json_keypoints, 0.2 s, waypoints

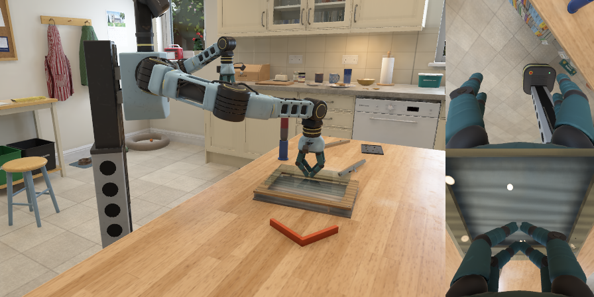R 577 -316 78, 7 8 -99, -78 63 0, 1, tips 19 -9 130, 19 8 130, -19 5 130, -19 -5 130. L 424 270 287, 0 0 -100, 0 -100 0, 112, tips 19 66 131, 19 -66 131, -19 -66 131, -19 66 131. Base. Camera 45 -1326 485, 21 94 -28, 98 -22 -1
{"right": {"points": [568.6, -326.3, 197.2, 584.9, -322.7, 78.0, 568.9, -309.8, 77.9], "thumb": [18.6, -9.2, 129.8], "index": [18.6, 7.6, 129.7], "middle": [-18.6, 4.6, 129.8], "ring": [-18.6, -4.6, 129.8]}, "left": {"points": [424.3, 270.4, 406.7, 424.1, 204.6, 286.7, 423.7, 336.3, 286.7], "thumb": [18.6, 66.1, 131.0], "index": [18.6, -66.1, 131.0], "middle": [-18.6, -66.1, 131.0], "ring": [-18.6, 66.1, 131.0]}, "base": [0.0, 0.0, 0.000]}

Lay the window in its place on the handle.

{"right": {"points": [566.3, -324.4, 194.8, 582.1, -321.1, 75.5, 566.5, -308.6, 75.4], "thumb": [18.6, 17.7, 113.0], "index": [18.6, -31.3, 96.7], "middle": [-18.6, -33.6, 96.0], "ring": [-18.6, 33.6, 96.0]}, "left": {"points": [423.6, 270.6, 407.0, 423.4, 204.7, 287.0, 423.0, 336.4, 287.0]}, "base": [0.0, 0.0, 0.001]}
